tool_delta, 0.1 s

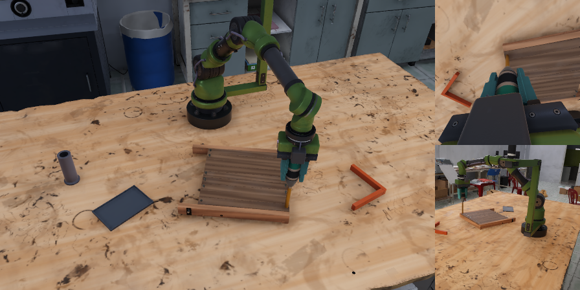R 194 697 726, -1 100 1, -99 -1 10, 35. Camera 857, 0 64 77, 100 0 0

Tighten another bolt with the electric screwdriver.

R500500504500500500465
